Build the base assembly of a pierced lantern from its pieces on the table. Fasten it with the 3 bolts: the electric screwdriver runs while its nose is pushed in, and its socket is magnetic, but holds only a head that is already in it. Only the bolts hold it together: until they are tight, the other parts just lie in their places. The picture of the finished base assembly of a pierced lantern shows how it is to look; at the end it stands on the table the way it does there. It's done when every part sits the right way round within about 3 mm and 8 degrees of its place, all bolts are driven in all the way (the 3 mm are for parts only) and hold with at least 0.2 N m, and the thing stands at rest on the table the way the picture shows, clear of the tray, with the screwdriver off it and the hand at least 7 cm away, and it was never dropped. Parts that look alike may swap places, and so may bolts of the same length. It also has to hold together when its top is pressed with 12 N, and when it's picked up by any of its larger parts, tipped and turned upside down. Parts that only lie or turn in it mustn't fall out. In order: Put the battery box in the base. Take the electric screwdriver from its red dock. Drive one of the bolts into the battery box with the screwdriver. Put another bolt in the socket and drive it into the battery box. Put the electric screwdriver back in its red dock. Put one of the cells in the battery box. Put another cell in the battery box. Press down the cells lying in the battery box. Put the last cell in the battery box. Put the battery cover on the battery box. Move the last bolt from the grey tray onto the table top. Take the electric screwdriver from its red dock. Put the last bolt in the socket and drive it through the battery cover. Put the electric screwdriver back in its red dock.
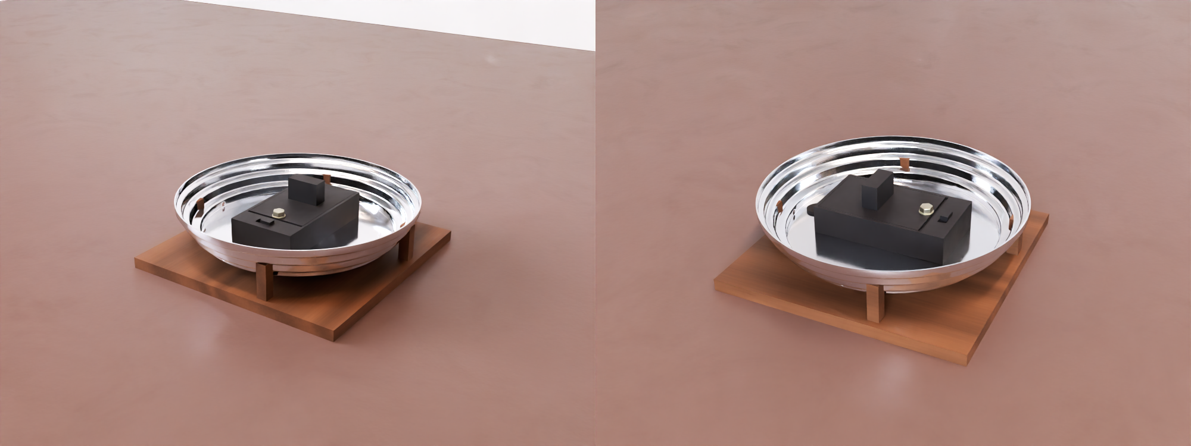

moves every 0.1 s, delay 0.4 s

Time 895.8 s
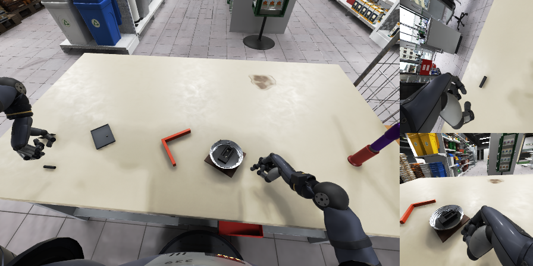C553 R548638311433573516514492599000t521544580i517547624m506543574r490540566l478539559e591622202 L364632327540592496530491595009t517471606i518436608m506457574r490460566l479461559e373563279

hold
hold
hold
hold
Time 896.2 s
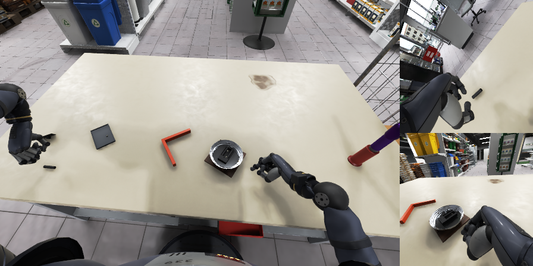C553 R548638311433573516514492599000t521544580i517547624m506543574r490540566l478539559e591622202 L357637325525597497512500599009t517471606i518436608m506457574r490460566l479461559e376565282

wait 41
L500500499
L501503498
L501507496
L501511493
L501515491
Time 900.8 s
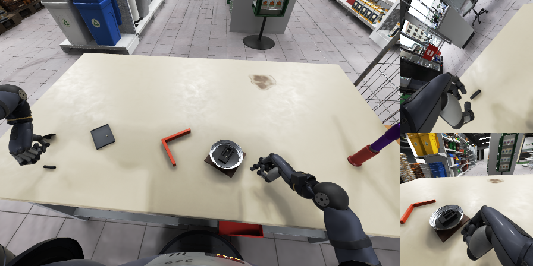C553 R548638311433573516514492599000t521544580i517547624m506543574r490540566l478539559e591622202 L357637325524597497511500599009t517471606i518436608m506457574r490460566l479461559e376566282

L502518491
L502518492
L503516494e500502499
L502513497
